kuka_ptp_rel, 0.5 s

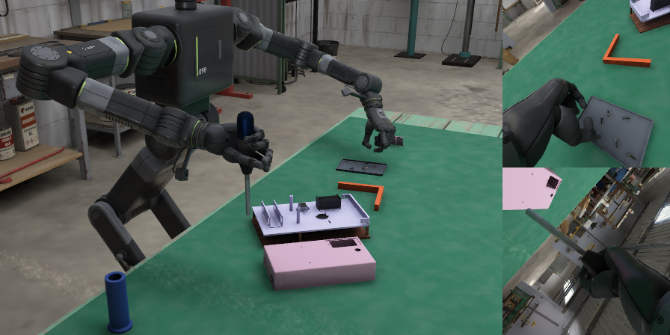R joints 59 96 -80 119 -44 -22 38, 489 -456 281, 87 -49 -8, 48 87 -12, 0, tips 16 47 122, 23 58 124, 5 52 124, -10 37 75, -22 36 73. L joints 40 62 -52 91 88 -45 -13, 473 308 58, -11 -18 -98, -86 50 0, 8, tips 17 -29 106, 18 -62 108, 7 -43 75, -10 -40 66, -21 -39 59. Torso joints 308. Base. Camera 1030 -1446 719, -46 81 -37, 87 49 -1

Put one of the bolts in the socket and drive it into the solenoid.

R: GRIP(0.3)
L: PTP_REL {A1 -0.10, A2 -0.19, A3 -0.06, A4 -0.25, A5 -0.04, A6 0.16, A7 -0.17}
L: GRIP(0.5)
L: SET_thumb({thumb_x 0.1, thumb_y -5.1, thumb_z -2.7})
L: SET_index({index_x 1.2, index_y 10.6, index_z -4.6})
L: SET_middle({middle_x 0.0, middle_y 0.0, middle_z -2.2})
L: SET_ring({ring_x 0.1, ring_y 0.1, ring_z -2.6})
L: SET_little({little_x 0.8, little_y -0.2, little_z -2.5})
